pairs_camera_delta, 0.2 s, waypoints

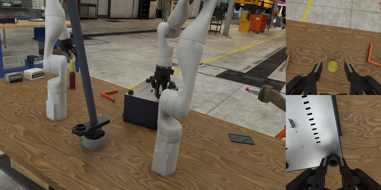R 87 -9 1283, -10 93 35, 82 28 -50, 27. L -469 -269 1703, 14 67 73, 90 23 -38, 57. Camera 627, 10 -93 -35

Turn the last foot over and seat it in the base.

R: position x=+0 y=+4 z=+1 grip=-12
